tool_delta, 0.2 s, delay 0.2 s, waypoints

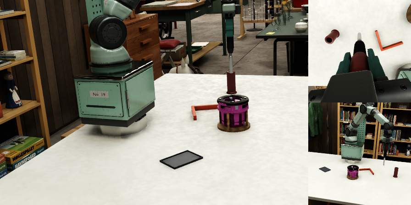R 291 304 1910, 0 100 0, -21 0 -98, 34. Camera 603, -2 29 96, 100 8 0

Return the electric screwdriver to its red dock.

R493420500500500491466
